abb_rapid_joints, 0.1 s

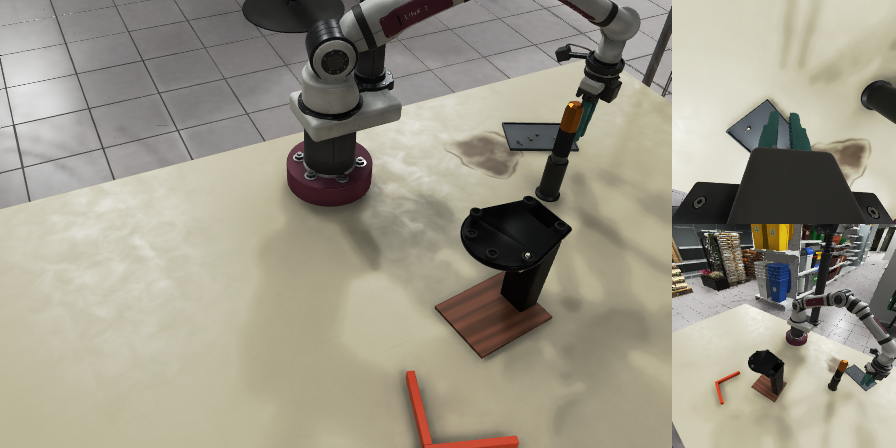R joints -74 58 63 -18 72 31, 138 501 62, -3 -2 -100, 38 -92 0, 12. Camera 937 -445 871, -65 32 -69, 42 91 2
MoveAbsJ [-73.9,58.1,62.8,-18.2,71.6,30.7], vmax, fine, tool0;
g_MoveTo 12.2;

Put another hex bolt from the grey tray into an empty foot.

MoveAbsJ [-77.6,59.1,64.3,-17.8,67.4,25.3], vmax, fine, tool0;
